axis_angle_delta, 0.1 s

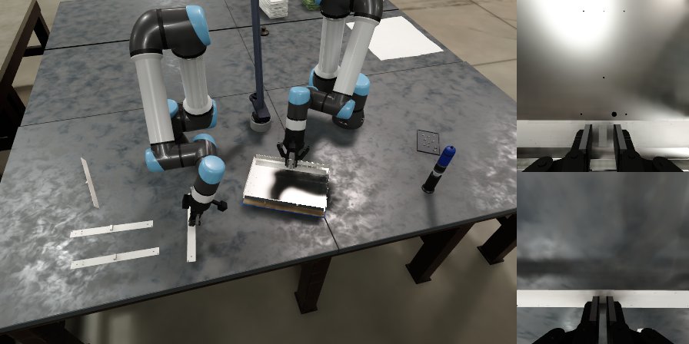R 502 -377 57, -6 -34 -94, 99 -13 -1, 7. L 325 44 66, 31 -14 -94, -43 -90 -1, 22. Camera 1227 -321 1076, -65 16 -74, 24 97 0

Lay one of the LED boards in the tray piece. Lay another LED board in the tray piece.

right position: 0.0 0.0 0.0; rotation: -1.00 0.03 -0.09 0.1; gripper: 0.0
left position: 0.0 0.0 0.2; rotation: 0.65 0.63 -0.42 0.1; gripper: 2.2
